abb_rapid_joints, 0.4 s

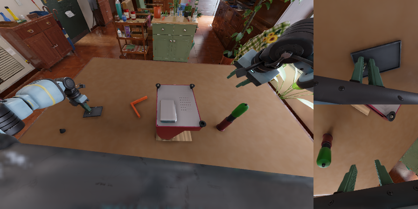R joints 108 57 -76 111 -108 86 -80, 544 -288 313, 44 0 -90, 66 68 32, 42. L joints 81 53 -77 50 92 -77 -20, 511 518 20, -9 -16 -98, -22 -96 17, 12. Torso joints 457. Base. Camera 157 8 605, 60 6 -79, 11 -99 0
T_ROB_R: MoveAbsJ [107.9,56.7,-75.5,111.0,-108.2,86.2,-79.9], vmax, fine, tool0;
T_ROB_R: g_MoveTo 42.1;
T_ROB_L: MoveAbsJ [80.8,52.9,-77.0,49.7,92.3,-76.6,-20.1], vmax, fine, tool0;
T_ROB_L: g_MoveTo 11.9;
Set_torso [457.1];
Set_base [0.0,0.0,0.0];

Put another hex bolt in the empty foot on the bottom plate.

T_ROB_L: MoveAbsJ [80.6,52.7,-77.0,49.5,92.2,-76.3,-20.0], vmax, fine, tool0;
T_ROB_L: g_MoveTo 8.9;
Set_base [0.0,-0.1,0.0];
